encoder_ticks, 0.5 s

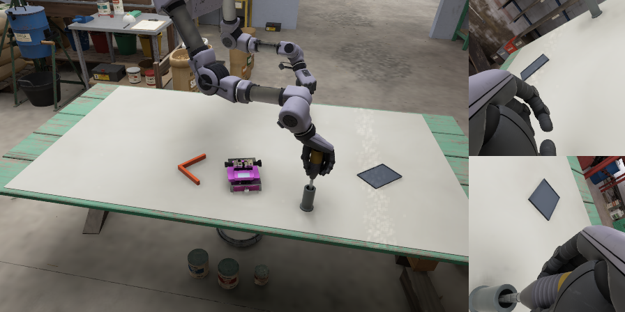R joints 29 7 67 23 -66 -61, 621 -310 163, 13 -27 -95, 65 75 -12, 25, tips 15 25 124, 22 67 125, 5 64 125, -12 60 122, -31 61 110. L joints -10 18 104 49 -56 -45, 421 271 121, 13 -11 -99, -75 64 -17, 1, tips 16 -34 109, 22 -58 110, 5 -43 74, -11 -40 66, -27 -38 59. Torso joints 605. Base. Camera 755 -1204 827, -35 74 -58, 90 43 1
2376,2130,2806,2307,1292,1359,25,15,25,124,22,67,125,5,64,125,-12,60,122,-31,61,110,1931,2254,3230,2602,1409,1539,1,16,-34,109,22,-58,110,5,-43,74,-11,-40,66,-27,-38,59,605,0,0,2048

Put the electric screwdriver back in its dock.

2393,2124,2694,2320,1382,1317,11,20,63,108,20,43,116,4,55,122,-12,61,122,-31,62,110,1932,2253,3229,2602,1408,1539,1,16,-34,109,22,-58,110,5,-43,74,-11,-40,66,-27,-38,59,605,0,0,2048
